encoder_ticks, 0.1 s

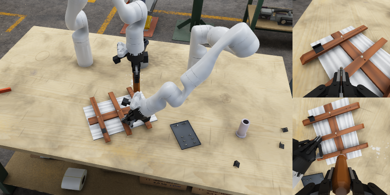R joints 51 30 -2 83 1 66 -125, 363 69 221, 1 1 -100, -95 -31 -1, 30. L joints -20 62 -50 102 2 26 81, 490 47 57, -8 -66 -75, -100 5 6, 2. Camera 1254 307 1014, -69 -15 -71, -21 98 0
2634,2385,2027,2997,2060,2802,620,30,1816,2752,1477,3214,2068,2344,2973,2

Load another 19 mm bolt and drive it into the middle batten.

2634,2388,2027,3002,2060,2796,620,0,1818,2757,1481,3214,2070,2339,2973,0
